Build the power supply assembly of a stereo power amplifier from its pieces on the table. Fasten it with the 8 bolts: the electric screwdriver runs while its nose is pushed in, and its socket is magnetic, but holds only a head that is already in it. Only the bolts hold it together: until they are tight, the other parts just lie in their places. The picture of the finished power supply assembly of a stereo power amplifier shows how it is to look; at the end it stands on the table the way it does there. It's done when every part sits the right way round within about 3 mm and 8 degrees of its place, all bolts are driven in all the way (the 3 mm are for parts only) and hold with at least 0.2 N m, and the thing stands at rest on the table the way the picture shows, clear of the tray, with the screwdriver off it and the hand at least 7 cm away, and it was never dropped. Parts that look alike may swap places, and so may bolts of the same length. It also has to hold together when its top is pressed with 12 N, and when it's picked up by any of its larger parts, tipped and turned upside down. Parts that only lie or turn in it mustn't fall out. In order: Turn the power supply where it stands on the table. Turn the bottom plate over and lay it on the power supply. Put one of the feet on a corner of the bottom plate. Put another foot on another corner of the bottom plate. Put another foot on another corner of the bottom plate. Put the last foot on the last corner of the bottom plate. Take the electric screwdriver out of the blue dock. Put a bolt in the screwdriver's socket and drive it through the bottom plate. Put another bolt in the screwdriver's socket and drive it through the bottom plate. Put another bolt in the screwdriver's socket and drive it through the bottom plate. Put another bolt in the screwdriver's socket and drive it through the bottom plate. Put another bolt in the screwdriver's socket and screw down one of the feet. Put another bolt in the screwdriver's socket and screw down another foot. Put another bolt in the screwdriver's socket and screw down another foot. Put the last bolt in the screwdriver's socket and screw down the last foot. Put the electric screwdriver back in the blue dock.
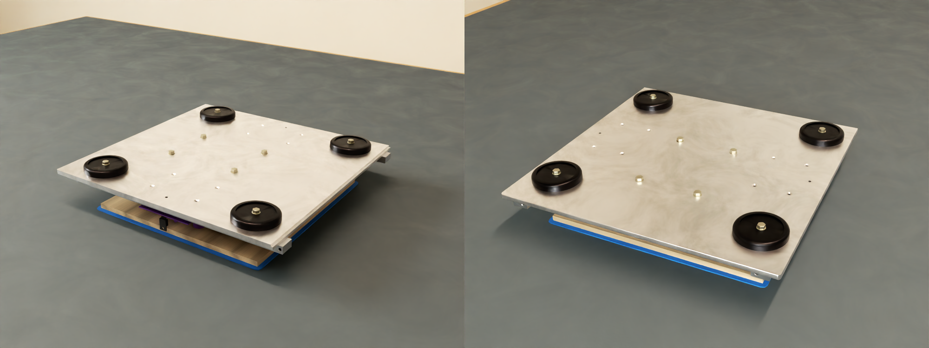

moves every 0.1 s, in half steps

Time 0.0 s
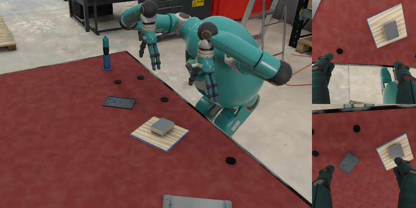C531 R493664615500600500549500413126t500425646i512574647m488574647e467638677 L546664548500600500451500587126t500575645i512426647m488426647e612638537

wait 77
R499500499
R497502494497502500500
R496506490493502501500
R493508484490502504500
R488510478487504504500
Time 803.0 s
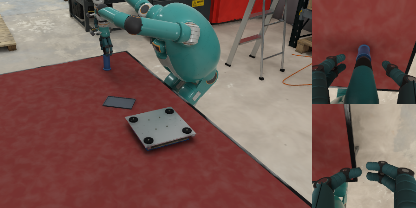C531 R413694790500600500451500587008t500487629i512512630m488512630e439640861 L429699726502600499451502587080t500549645i512452646m488452646e474640668

L500490500
L500478500
L501460499
L501440499
L501422499
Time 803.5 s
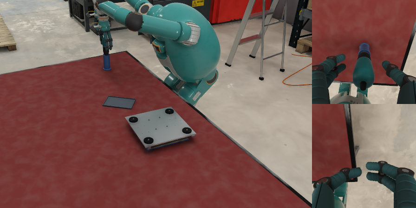C531 R413694790500600500451500587008t500487629i512512630m488512630e439640861 L429688726502600499451502587080t500549645i512452646m488452646e475636668

L500410500
L500408500
L500416500
L500436500
L499458501
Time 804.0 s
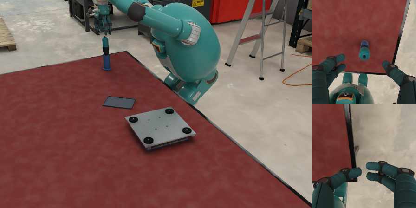C531 R413694791500600500451500587008t500487629i512512630m488512630e439640861 L429667725502600499451501587080t500549645i512452646m488452646e478626673

L499480501
hold
hold
hold
hold
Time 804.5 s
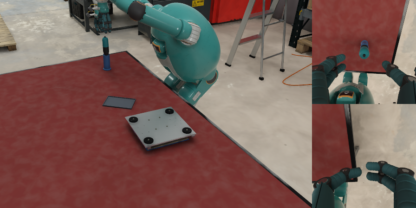C531 R413694790500600500451500587008t500487629i512512630m488512630e439640861 L429665726502600499451502587080t500549645i512452646m488452646e478625674

hold
hold
hold
hold
hold
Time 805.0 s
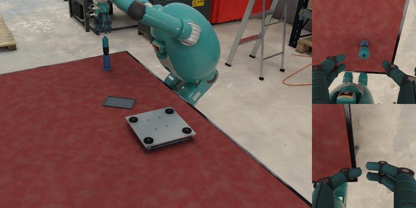C531 R413694790500600500451500587008t500487629i512512630m488512630e439640861 L429665726502600499451502587080t500549645i512452646m488452646e478625674

done
